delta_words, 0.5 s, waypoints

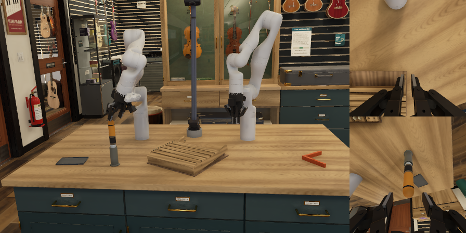R -302 369 1539, -39 87 31, -61 0 -79, 61. L 306 446 1679, -1 100 0, 79 1 -61, 14. Camera 633, -1 24 97, 100 4 0

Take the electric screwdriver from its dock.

R right 0 tipaway 0 L right 46 up 9 near 6 tipright 1
